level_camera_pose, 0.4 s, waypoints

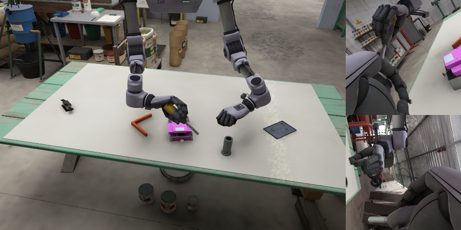R 43 614 845, 60 49 -63, 77 -55 31, 24, tips 15 25 124, 22 64 125, 5 64 125, -12 59 122, -31 59 109. L 237 709 916, -40 91 -15, 83 42 37, 0, tips 16 -40 108, 21 -51 109, 5 -45 65, -12 -42 57, -28 -39 52. Base. Camera 827, 1 58 82, 100 -1 0
R511653461560549437577445531024t500500500i500500500m500500500r500500500l500500500 L559677479460591485583542537000t500500500i500500500m500500500r500500500l500500500 B500500500

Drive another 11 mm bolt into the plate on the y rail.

R511653461560549437578445531009t503538484i499482494m499485494 L549674469447582479549550572000t502497499i500504498l500501501
